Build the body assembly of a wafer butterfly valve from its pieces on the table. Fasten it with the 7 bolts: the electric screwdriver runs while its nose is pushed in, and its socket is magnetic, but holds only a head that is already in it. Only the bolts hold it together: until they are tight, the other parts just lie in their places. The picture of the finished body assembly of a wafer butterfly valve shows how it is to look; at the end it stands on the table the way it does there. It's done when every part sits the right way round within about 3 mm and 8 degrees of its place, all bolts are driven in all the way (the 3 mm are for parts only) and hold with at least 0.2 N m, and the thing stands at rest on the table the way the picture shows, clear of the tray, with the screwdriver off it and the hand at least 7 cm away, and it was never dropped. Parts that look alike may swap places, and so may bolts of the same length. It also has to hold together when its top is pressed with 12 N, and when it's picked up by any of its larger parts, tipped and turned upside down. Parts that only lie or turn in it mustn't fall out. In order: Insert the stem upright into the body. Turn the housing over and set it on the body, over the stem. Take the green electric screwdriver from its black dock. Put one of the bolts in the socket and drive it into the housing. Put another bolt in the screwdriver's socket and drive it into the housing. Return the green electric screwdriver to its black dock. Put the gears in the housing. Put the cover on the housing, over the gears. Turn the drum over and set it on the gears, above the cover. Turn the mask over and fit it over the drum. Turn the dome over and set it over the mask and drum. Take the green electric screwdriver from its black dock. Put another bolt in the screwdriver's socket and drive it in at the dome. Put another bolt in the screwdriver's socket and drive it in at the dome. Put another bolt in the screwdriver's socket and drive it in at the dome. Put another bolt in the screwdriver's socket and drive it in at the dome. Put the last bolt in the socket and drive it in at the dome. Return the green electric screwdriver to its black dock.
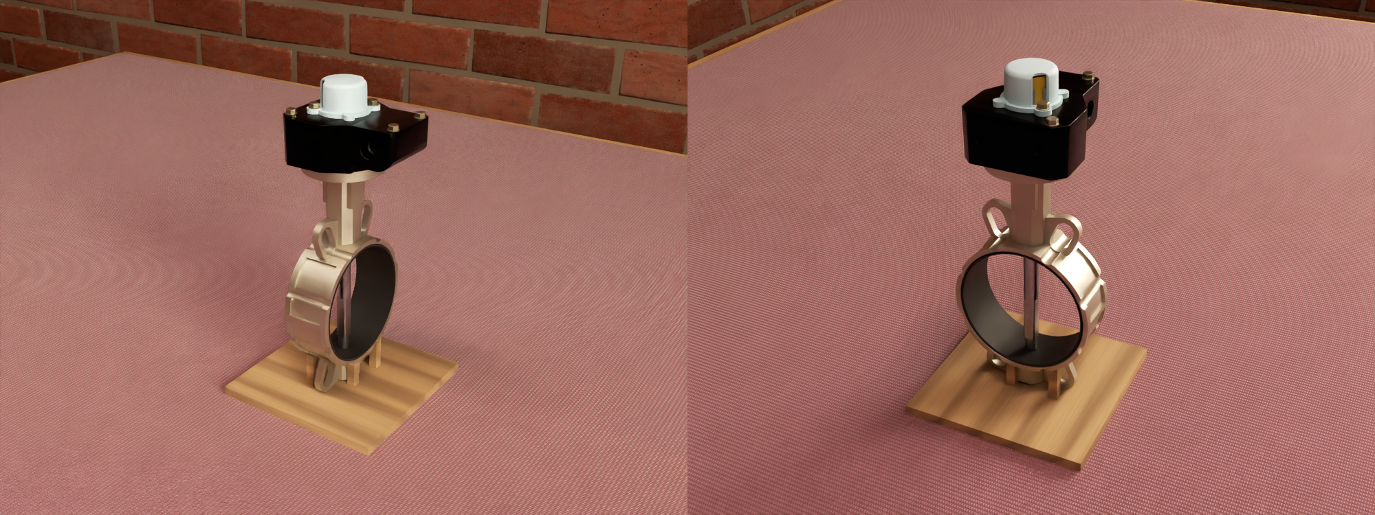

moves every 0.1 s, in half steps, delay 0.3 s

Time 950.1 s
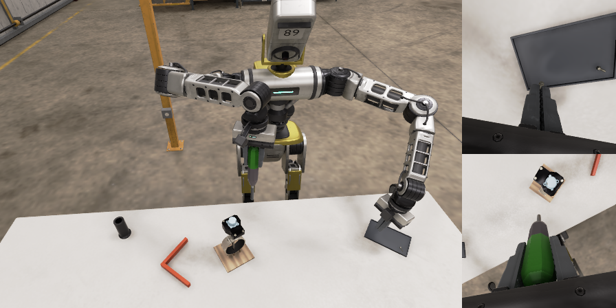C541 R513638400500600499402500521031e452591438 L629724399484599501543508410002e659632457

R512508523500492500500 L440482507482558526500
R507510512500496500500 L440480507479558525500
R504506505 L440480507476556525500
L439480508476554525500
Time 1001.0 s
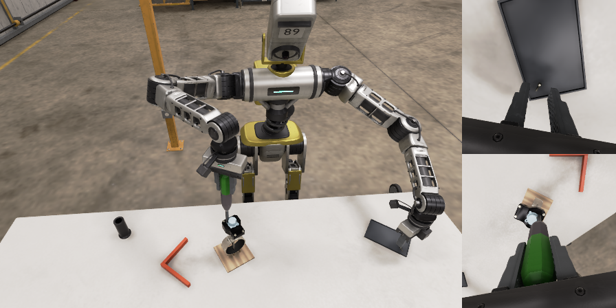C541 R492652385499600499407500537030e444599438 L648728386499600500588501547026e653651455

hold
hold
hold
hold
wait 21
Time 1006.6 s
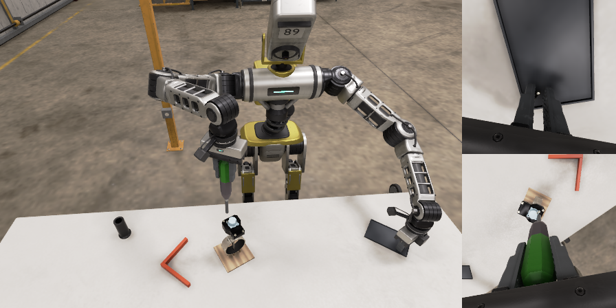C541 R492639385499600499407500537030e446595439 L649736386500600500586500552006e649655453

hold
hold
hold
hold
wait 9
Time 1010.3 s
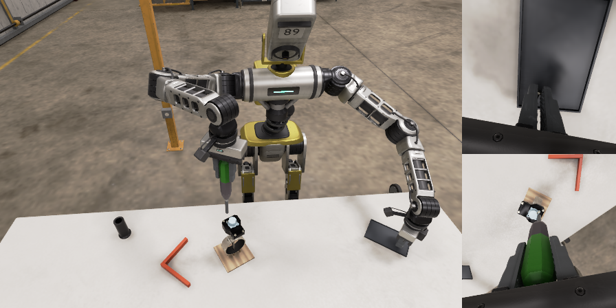C541 R492639385499600499407500537030e446595439 L648734388500600500565500576006e652654456

L500506503
L498506501
L500502500
L500500500500500500500
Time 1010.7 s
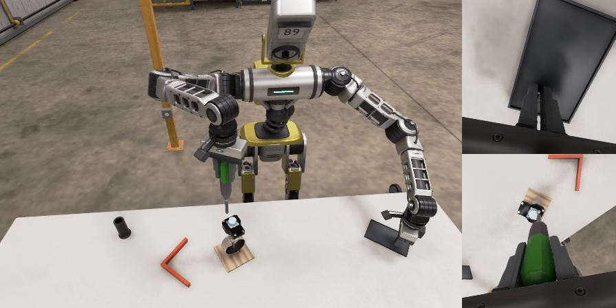C541 R492639385499600499407500537030e446595439 L648735390500600500549500587006e652654457

hold
hold
hold
hold
L501500502500500500515
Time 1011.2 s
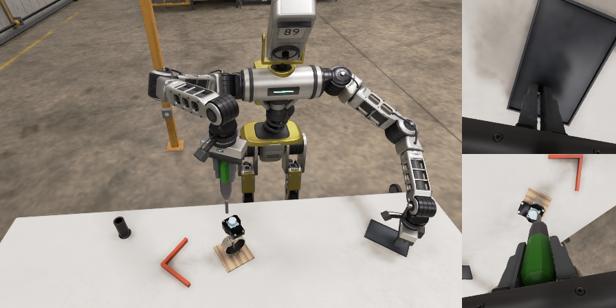C541 R492639385499600499407500537030e446595439 L648736390500600500549500587006e652655457

L501500502500500500506
hold
hold
L500498500500500500503
L500490497500504500500
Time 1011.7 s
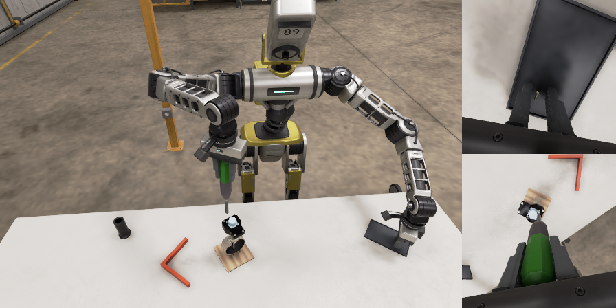C541 R492639385499600499407500537030e446595439 L648736390500600500549500587012e652655457

L504480495500512500505
L506474495500518500500
L507474492500524500506
L508476491500528500500
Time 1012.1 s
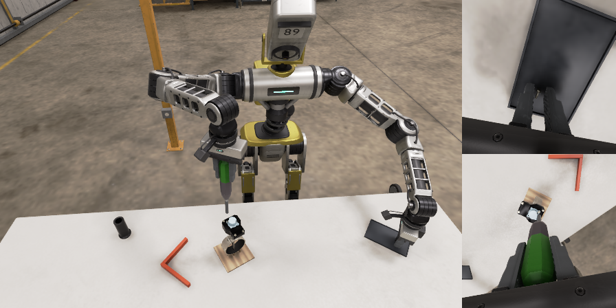C541 R492639385499600499407500537030e446595439 L648735390500600500551500586021e653654457

L510480493500526500500
L506488495500516500500
L502496499
hold
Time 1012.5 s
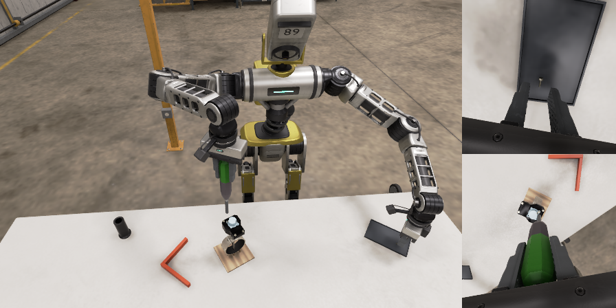C541 R492639385499600499407500537030e446595439 L650729388500600500568500573026e654651457

hold
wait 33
L500502500500498500493
L501510502500492500500
L501520502500486500488
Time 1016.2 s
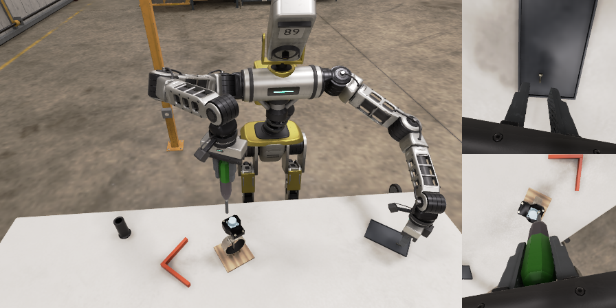C541 R492639385499600499407500537030e446595439 L650728388500600500570500572026e654651457

L501524502500484500500
L500524500498484501500
L500522500498488501500
L500518500500492500500
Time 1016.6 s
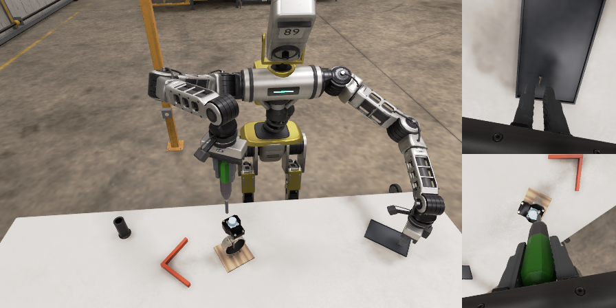C541 R492639385499600499407500537030e446595439 L650731388500600500564500577013e653652456

L501514502
L501510502500500500503
L500504500
L500502500500500500497
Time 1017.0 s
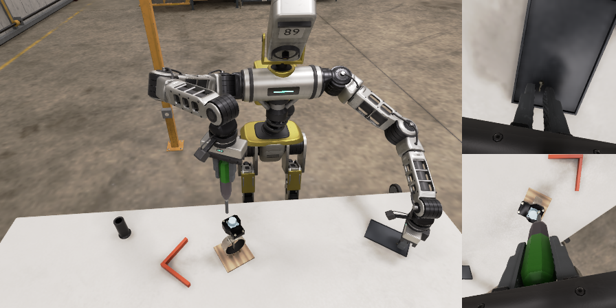C541 R492639385499600499407500537030e446595439 L650736388499600500558500582013e651655455

L500502500500500500484
L499502498
hold
hold
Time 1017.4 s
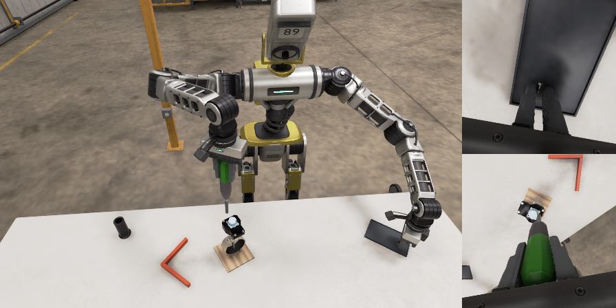C541 R492639385499600499407500537030e446595439 L651736388499600500557500582002e651655455

hold
hold
hold
hold
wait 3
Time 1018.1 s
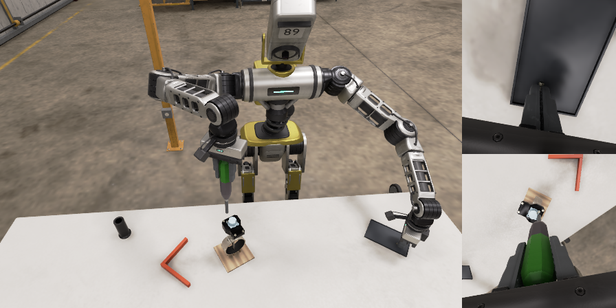C541 R492639385499600499407500537030e446595439 L650736388499600500558500582001e651655455

hold
hold
hold
hold
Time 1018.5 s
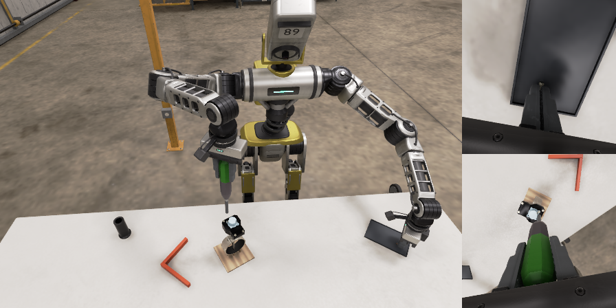C541 R492639385499600499407500537030e446595439 L650736388499600500558500582001e651655455

hold
hold
hold
L500502500500500500500
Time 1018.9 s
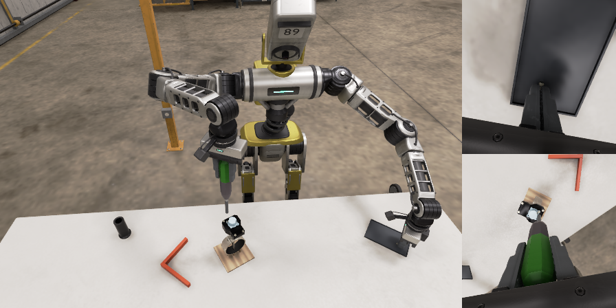C541 R492639385499600499407500537030e446595439 L650736388499600500558500582001e651655455

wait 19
R501498502 L500500500
R514496515500494500500 L498488501
R531492532500484500500 L496474501
R546490548500476500500e505486506 L487462502501498504500
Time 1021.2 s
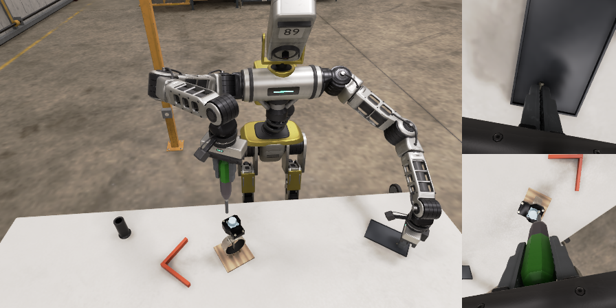C541 R492639385499600499407500537030e446595439 L650736388499600500558500582002e651655455

R556490556500470500500 L473458507501496512500
R561488562502468499500 L448458511503494518500
R566486566502466499500 L428460514505492524500
R563490565500466500500 L409464515505490531500
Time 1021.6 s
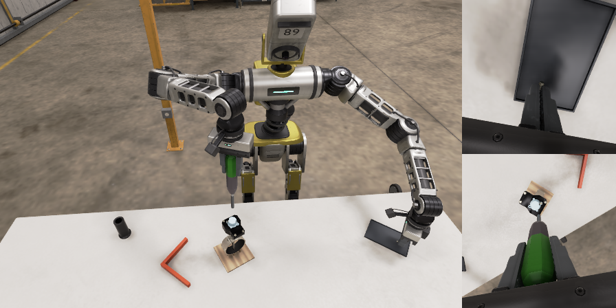C541 R499638393499600499403500524030e446593440 L648730388497600500557502582002e654652458

R560494560500470500500 L400468519506488535500e506498508
R549498549500476500500 L394470519507488537500
R535504537502480499500 L393470520509490536500
R521510522502488499500 L393468520509490536500
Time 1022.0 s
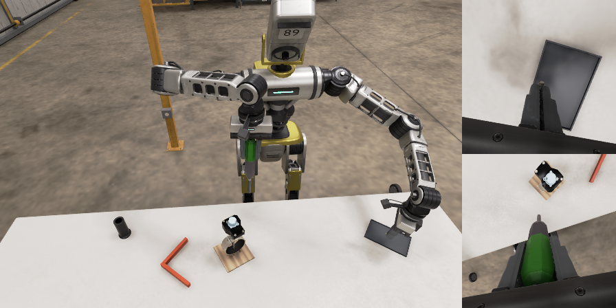C541 R512636405500600499400500502030e449591440 L634723391481598502551508585002e656652459

R511512512500494500500 L393464520509490536500
R504508505 L394464521512490536500
L395464520512490536500
L395464520512490536500
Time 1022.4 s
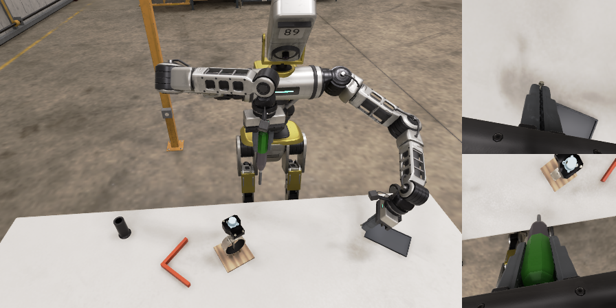C541 R520637413500600499401500487030e452589438 L611715395455589505541515590002e656653460

L397464522512490536500
L395462520513492535500
L395462520513494535500
L397462519513494535500
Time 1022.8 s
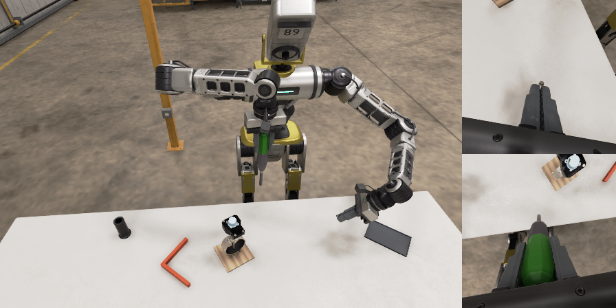C541 R520639414500600499401500486030e453590438 L584706400430571508528517595002e653659461

L400462519513492535500
L400460519515494536500
L398462521516496535500e461534491
L400462519515496534500
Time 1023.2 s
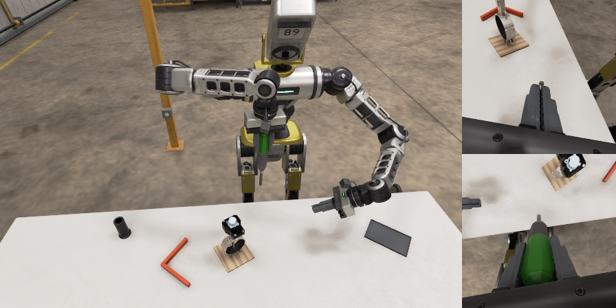C541 R520639414500600499401500486030e453590438 L564699404415552510520513597002e648664460

L404464519514496532500
L415470516513498528500
L428478514510498520500
L443484510505498514500
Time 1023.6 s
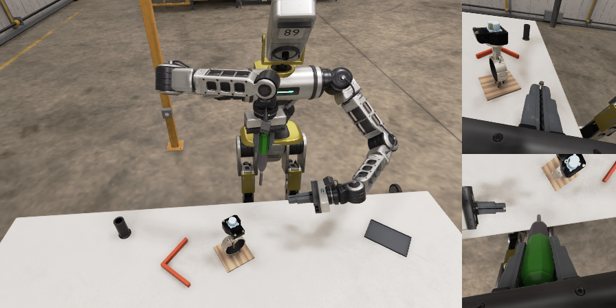C541 R520639414500600499401500486030e453590438 L542690408404527512514506599002e640672458

L454492509503500508500
L466498505
L477500502
L487498502
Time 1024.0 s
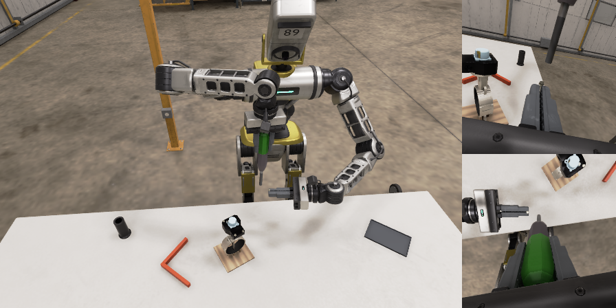C541 R520639414500600499401500486030e453590438 L525685412401509512512500599002e628679457

hold
L500500500
hold
hold
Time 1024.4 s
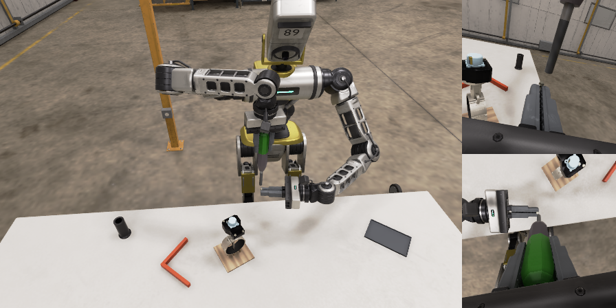C541 R520639414500600499401500486030e453590438 L520685412401508512512500599002e626679456

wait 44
R502502499
R504506495
R502510493
R501510494
R502508499 L500498500
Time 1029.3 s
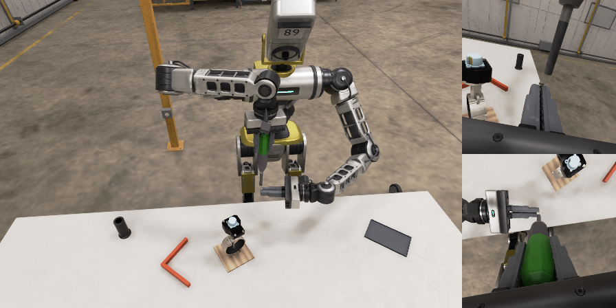C541 R520639414500600499401500486030e453590438 L520685412401509512512500599002e626679456

R502506499
R500506500
R500506500
R500506500
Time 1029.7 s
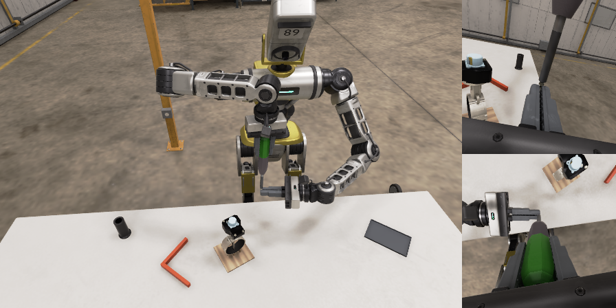C541 R521642412500600499401500486030e453591437 L520685412401509512512500599002e626679456

R500506500
R500508500
R500508500
R500508500
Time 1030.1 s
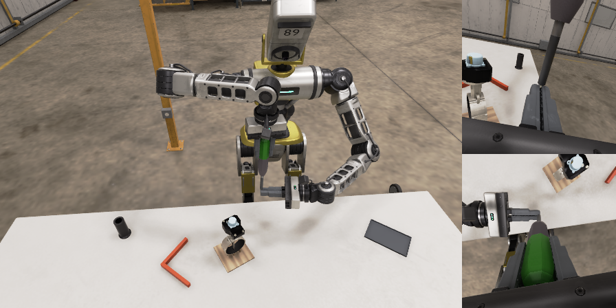C541 R521643412500600499401500486030e453591436 L520685412401509512512500599001e626679456

L500494500500500503500
hold
R501502502
R500498500
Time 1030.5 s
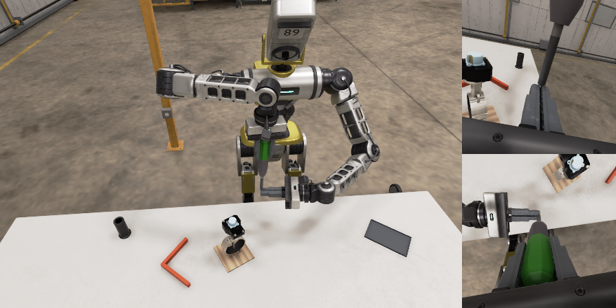C541 R521644412500600499401500486030e453592436 L520685412401509512512500599002e626679456

R500496500e499492506
R500496500
R501496502
R501496502
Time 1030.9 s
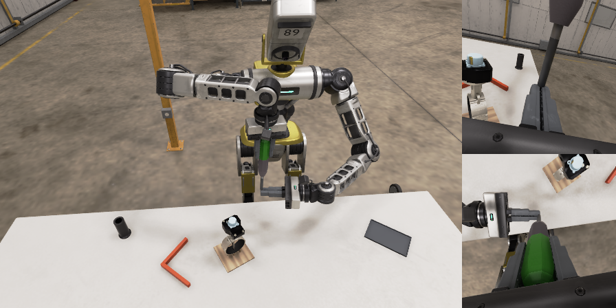C541 R521643412500600499401500486030e453592436 L520685412401509512512500599001e626679456

hold
hold
R500498500
hold
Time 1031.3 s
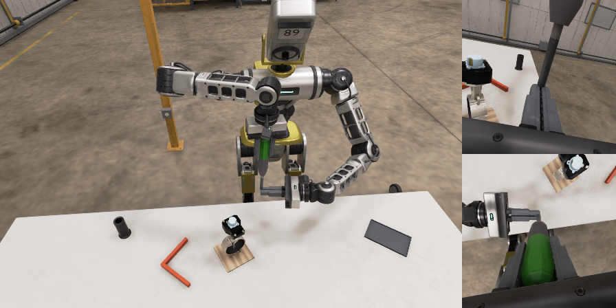C541 R521643412500600499401499486030e453591437 L520684412401508512512500599001e626679456

hold
hold
hold
hold
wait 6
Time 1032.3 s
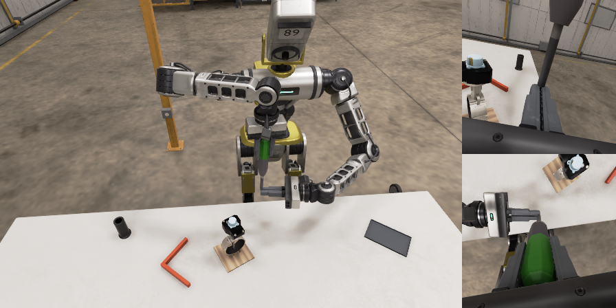C541 R521643412500600499401500486030e453591437 L520684412401508512512500599001e626679456

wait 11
L500502500500500500515
L500502500500500500508
hold
R500496500 L500498503500500500508
R500492500
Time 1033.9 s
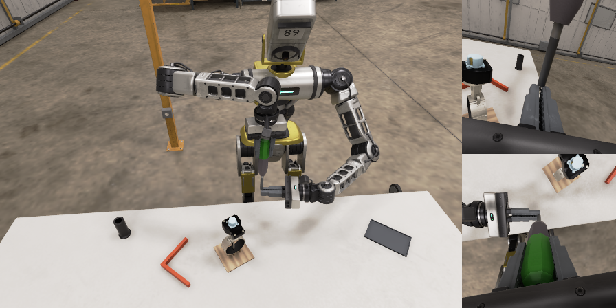C541 R521643412500600499401500486030e453591437 L520685412401508512512500599017e626679456

R500486500 L500500500
R500482500
R498480501
R498480501
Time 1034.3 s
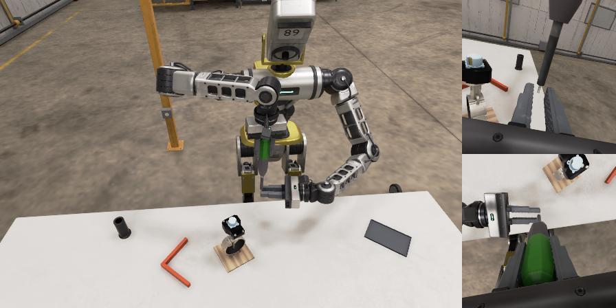C541 R521642412500600499401500486030e453590437 L520685412401508512512500599016e626679456

hold
hold
R500498500
hold
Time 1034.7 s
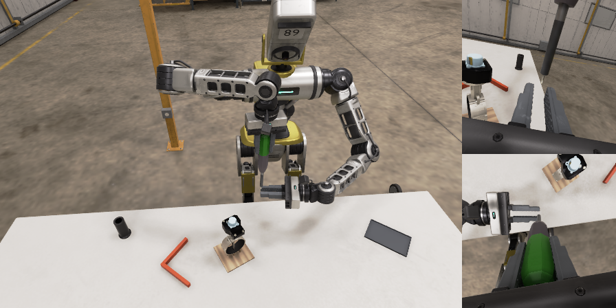C541 R521638412500600499401500486030e453589438 L520685412401508512512500599016e626679456

hold
hold
hold
hold
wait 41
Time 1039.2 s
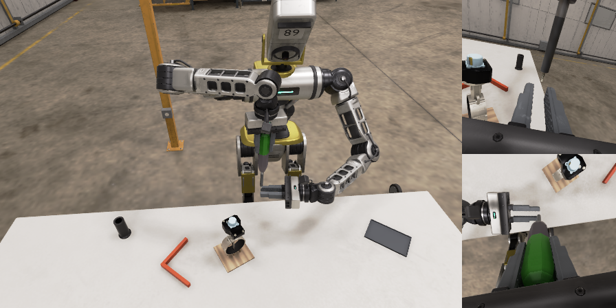C541 R521638412500600499401500486030e453589438 L520685412401508512512500599016e626679456

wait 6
R499498498 L503500500
R488498484500506500500 L514498499
R474496462500514500500 L528498497
R461496444500518500500 L542494493498498497500
R454496435500522500500 L555490494495494496500
R449494428500524500500 L565484494491492494500
R447494425500524500500 L574480492490490493500
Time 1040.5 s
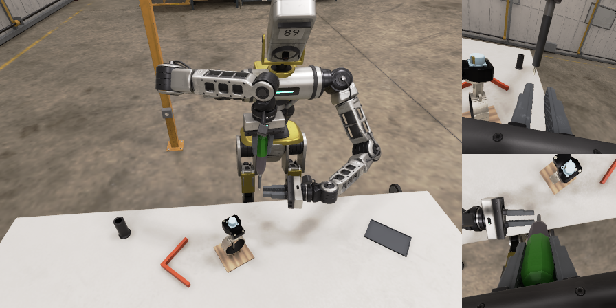C541 R517638407500600499400500492030e452591438 L524684412401509511512500599016e630678458

R452500431497522500500 L579476489486488491500
R457504442498520501500 L583474488483486488500
R471510457500516500500 L586472488483486488500
R483514473500510500500 L586472488483486488500
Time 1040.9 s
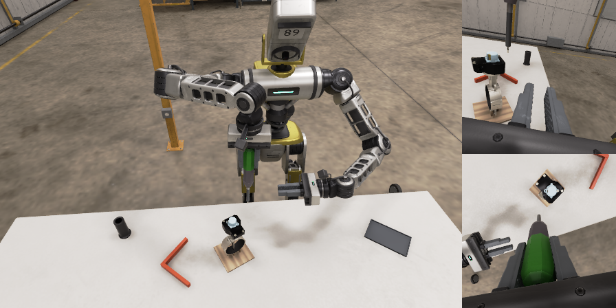C541 R507637393500600500400500508030e451593437 L537681410401513505506506600016e639675462

R492516486498504501500 L586472488482488486500
R498516497 L586472488484488485500
R501510502 L583474488485488486500
L576476488486488488500
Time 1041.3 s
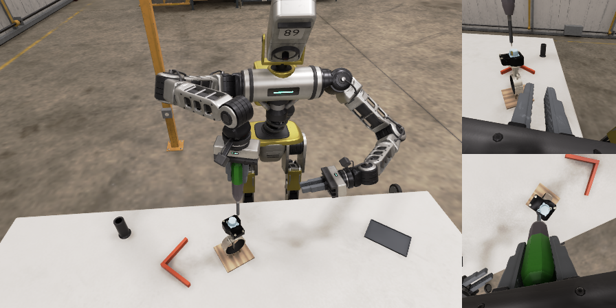C541 R500640383500600500402500520030e452595435 L556675408403523492496519598016e653666470

L566478491489490488500
L552482493490492490500
L529490496494496495500
L509498498
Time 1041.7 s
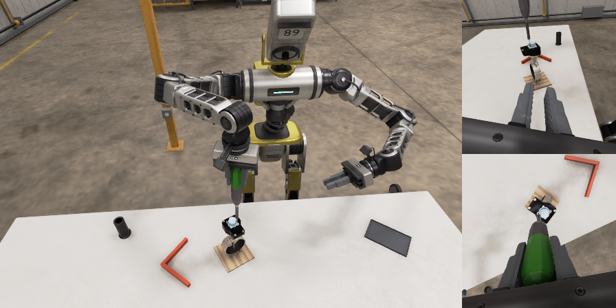C541 R500643382499600499402500521030e451596435 L574670405407532479490531595016e663656478

hold
L500500500
hold
R500498500
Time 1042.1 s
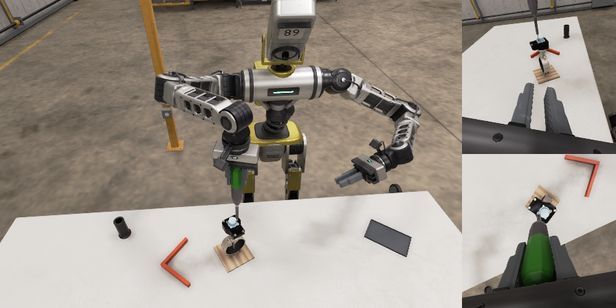C541 R500642382499600499402500521030e451596435 L582667404410535474488536592016e666652481

hold
hold
hold
hold
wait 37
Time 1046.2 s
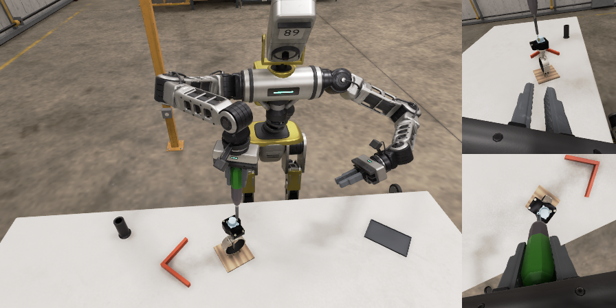C541 R500643382499600499402500521030e451596435 L582667404410535475488536593016e666652481

hold
hold
hold
hold
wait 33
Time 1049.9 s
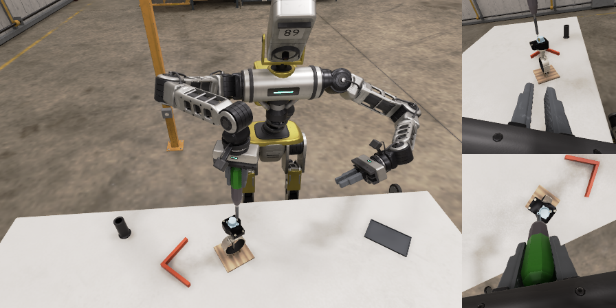C541 R500643382499600499402500521030e451596435 L582667404410535475488536593016e666652481

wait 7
R500502500
R501508502e500496500
R501512502
R503510500
R502512499
R500510500
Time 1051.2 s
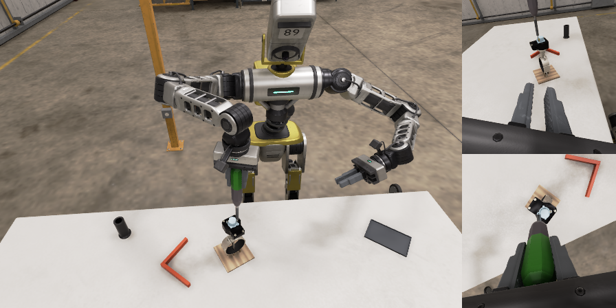C541 R500644382499600499402500520030e451596435 L582667404410535475488536593016e666652481

R498508501
R500504503
R501504502
hold
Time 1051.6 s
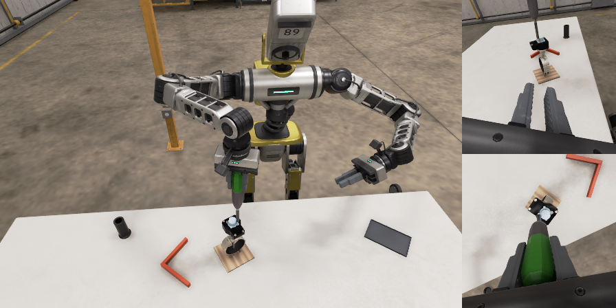C541 R500647382499600499402500521030e451597435 L582667404410535475488536593016e666652481

R500502500
R500502500
hold
hold
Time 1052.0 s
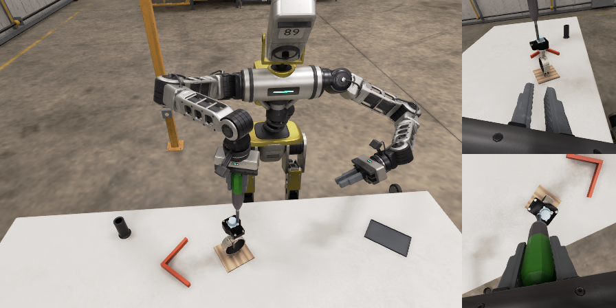C541 R500648382499600499402500521030e451598435 L582667404410535475488536593016e666652481

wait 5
R500500500
R500502500
R500504500
R500504500
R501502502
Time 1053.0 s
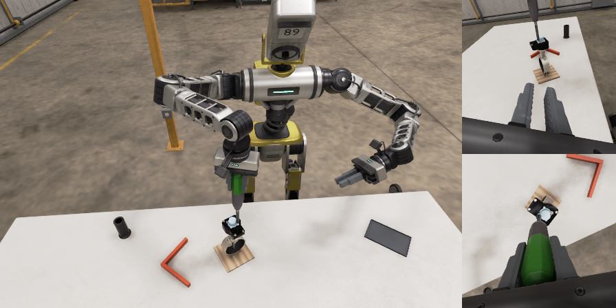C541 R500649382499600499402500521030e450598435 L582667404410535475488536593016e666652481

R501504502
R500504500
hold
hold
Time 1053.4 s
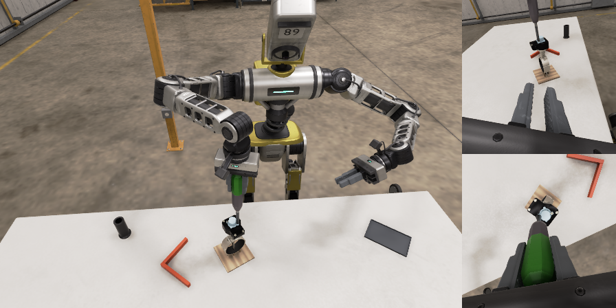C541 R500649382499600499402499521030e450598434 L582667404410535475488536593016e666652481

R500504500
hold
R500506500
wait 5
R500506500
hold
hold
R500506500
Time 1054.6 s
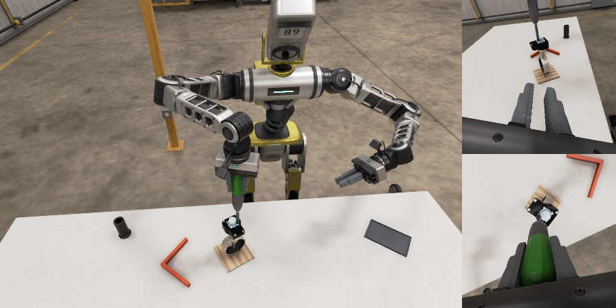C541 R500650382499600499402499521030e450598434 L582667404410535475488536593016e666652481

hold
R500506500
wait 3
R500508500
hold
hold
